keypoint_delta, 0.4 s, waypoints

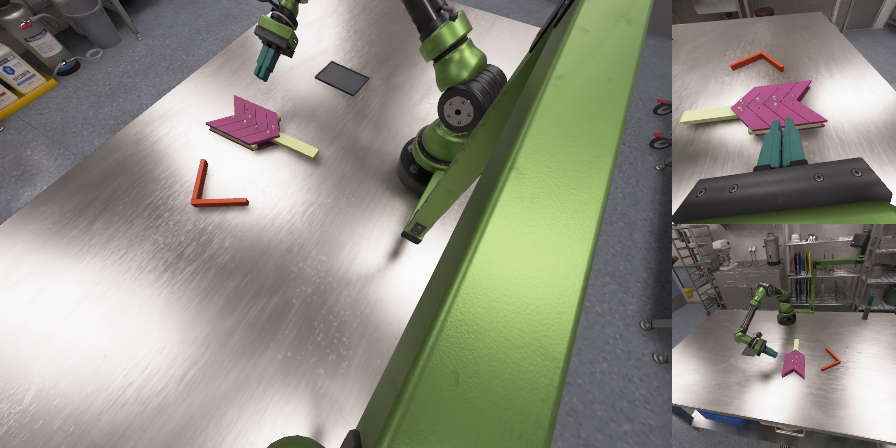R -198 428 623, -47 53 -71, -86 -10 50, 6. Camera 1282, 0 92 40, 100 0 0

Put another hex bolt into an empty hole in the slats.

R445555459489419469497419464
